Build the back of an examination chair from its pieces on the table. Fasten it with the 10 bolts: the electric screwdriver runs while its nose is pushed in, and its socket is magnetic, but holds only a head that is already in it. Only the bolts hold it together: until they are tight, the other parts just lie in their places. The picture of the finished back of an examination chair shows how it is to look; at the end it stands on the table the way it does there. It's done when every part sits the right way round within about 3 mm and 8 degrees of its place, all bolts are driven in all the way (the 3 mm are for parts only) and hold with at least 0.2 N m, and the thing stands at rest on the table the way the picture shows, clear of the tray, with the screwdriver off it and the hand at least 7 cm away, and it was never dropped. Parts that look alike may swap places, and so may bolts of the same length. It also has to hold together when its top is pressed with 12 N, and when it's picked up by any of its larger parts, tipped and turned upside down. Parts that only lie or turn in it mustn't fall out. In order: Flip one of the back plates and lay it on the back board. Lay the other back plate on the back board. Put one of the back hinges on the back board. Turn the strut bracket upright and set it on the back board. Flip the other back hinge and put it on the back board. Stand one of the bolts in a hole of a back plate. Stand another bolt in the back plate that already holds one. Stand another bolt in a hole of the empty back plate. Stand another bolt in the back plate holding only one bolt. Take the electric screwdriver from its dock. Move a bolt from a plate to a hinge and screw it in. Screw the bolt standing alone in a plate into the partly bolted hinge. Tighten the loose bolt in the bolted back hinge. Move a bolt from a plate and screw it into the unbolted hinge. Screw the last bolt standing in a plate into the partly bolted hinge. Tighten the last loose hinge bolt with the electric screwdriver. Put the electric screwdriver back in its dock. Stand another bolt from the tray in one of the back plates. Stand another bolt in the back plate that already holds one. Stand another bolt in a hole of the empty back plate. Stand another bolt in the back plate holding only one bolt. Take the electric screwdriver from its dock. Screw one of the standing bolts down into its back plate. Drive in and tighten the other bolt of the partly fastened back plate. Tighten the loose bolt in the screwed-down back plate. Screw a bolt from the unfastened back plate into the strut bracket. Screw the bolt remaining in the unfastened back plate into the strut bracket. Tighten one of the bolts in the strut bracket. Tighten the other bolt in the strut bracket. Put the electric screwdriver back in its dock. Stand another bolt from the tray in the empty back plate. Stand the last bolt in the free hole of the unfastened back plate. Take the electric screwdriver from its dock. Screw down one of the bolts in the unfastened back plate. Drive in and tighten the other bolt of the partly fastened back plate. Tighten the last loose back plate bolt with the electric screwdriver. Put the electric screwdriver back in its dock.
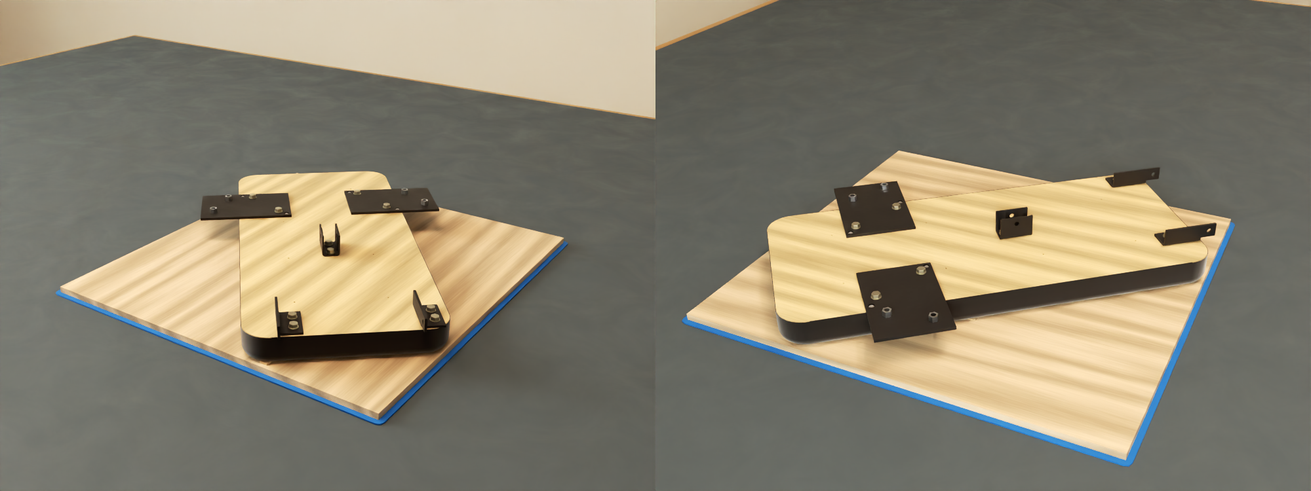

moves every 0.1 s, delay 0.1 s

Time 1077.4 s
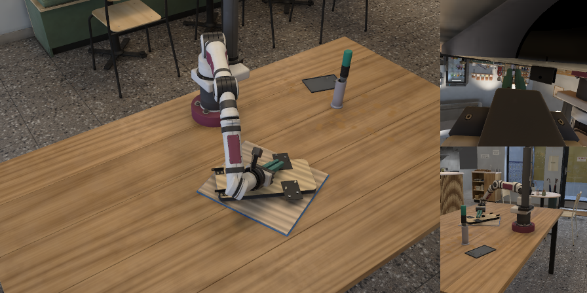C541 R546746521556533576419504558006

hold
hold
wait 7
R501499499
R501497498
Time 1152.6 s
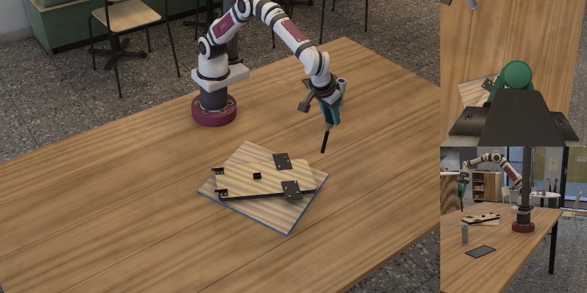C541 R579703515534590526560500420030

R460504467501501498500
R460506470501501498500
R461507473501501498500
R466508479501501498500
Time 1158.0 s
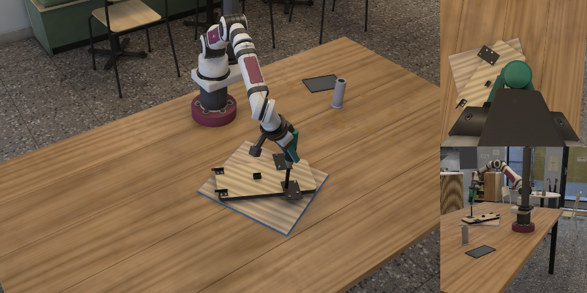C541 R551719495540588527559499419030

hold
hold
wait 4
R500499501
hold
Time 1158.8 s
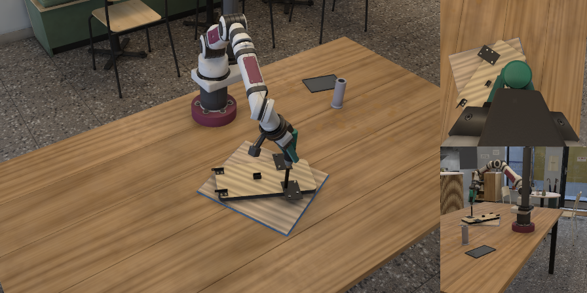C541 R551719495540588527559498419030

R500500502
R500500502
hold
R501499499
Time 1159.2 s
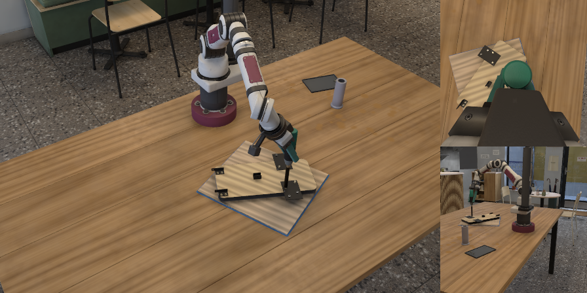C541 R551720495540588527559498419030

R501499498
R498500498
R496500499
R498500498
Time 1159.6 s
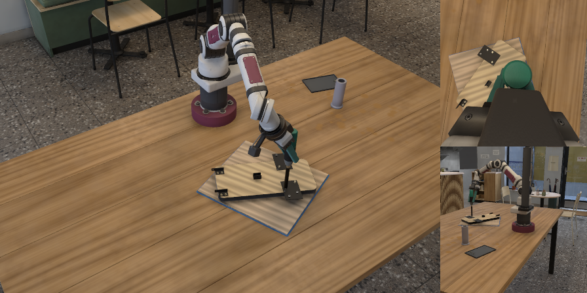C541 R550719495540587527559498419030

R501500498
R501499500
R500499501
hold
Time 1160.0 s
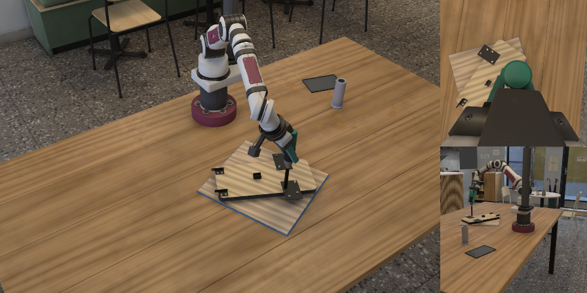C541 R550719495540588527559498419030

hold
hold
hold
hold
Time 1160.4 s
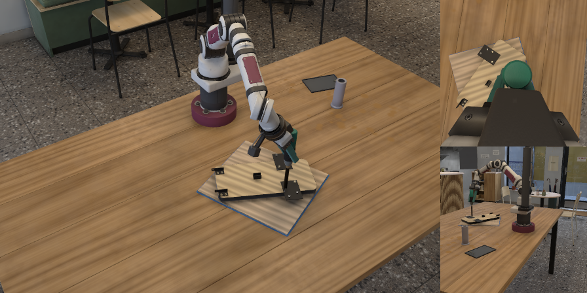C541 R550719495540588527559498419030

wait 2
R500499500
R500497500
R499494500
R499492500
R499492500
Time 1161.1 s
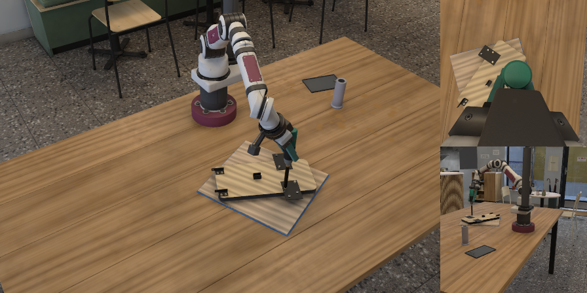C541 R550718495540588527559498419030

R500493500
R501494500
R501495501
hold
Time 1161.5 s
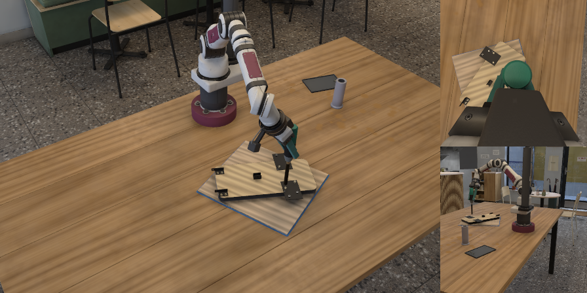C541 R550715495540588527559498419030

hold
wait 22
R500501500
R499504499
R500505499
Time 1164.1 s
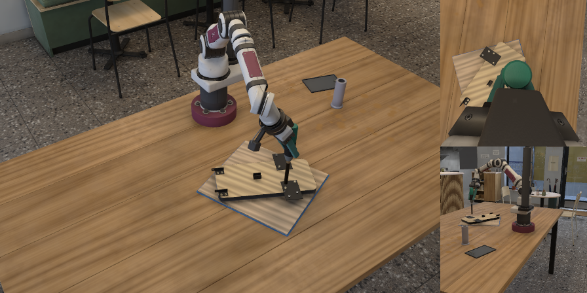C541 R550715495540588527559498419030

R500505499
R500505500
R500505500
R501504500
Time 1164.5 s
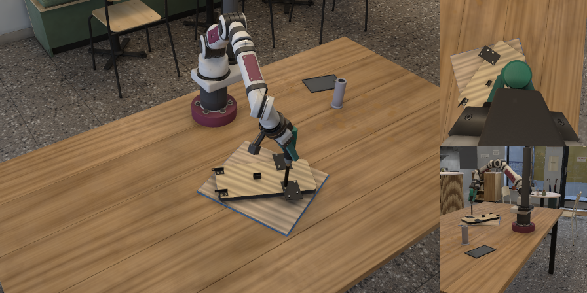C541 R550718495540588527559498419030

R501503500
R500502501
R499502501
hold
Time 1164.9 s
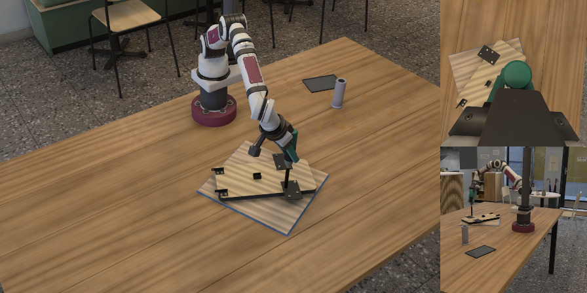C541 R551719495540588527559498419030

R498501500
R499500501
R500499503
R501500503
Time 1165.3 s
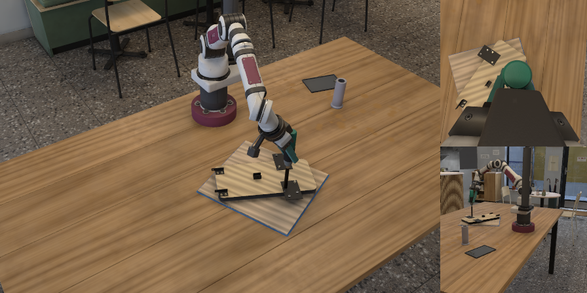C541 R550720495541587527558498419030

R502500501
R503499499
R503499497
R501499497
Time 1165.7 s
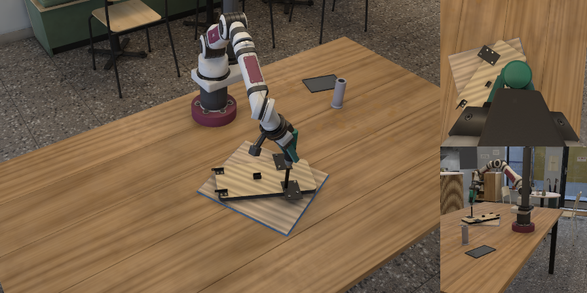C541 R551720495539588527559498419030

R498499497
R497499499
R497499500
R499499500
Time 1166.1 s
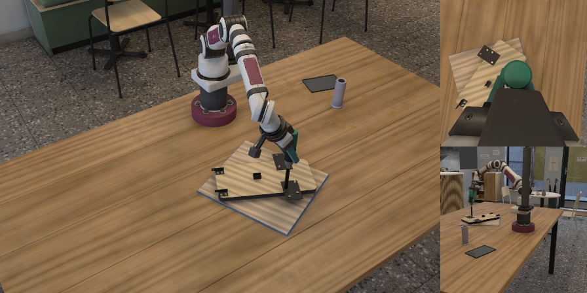C541 R551720495540587528559499419030

R501499500
hold
hold
R500499500
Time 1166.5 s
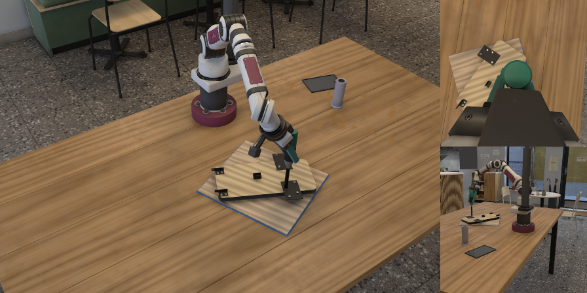C541 R551720495540588527559499419030

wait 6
R499500500
R498500501
hold
hold
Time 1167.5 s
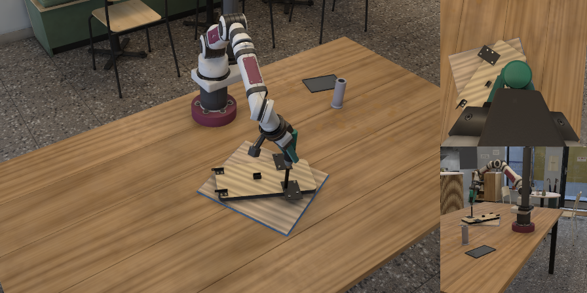C541 R550720495540587527559498419030

R501500501
R501500500
R500499497
R500499497
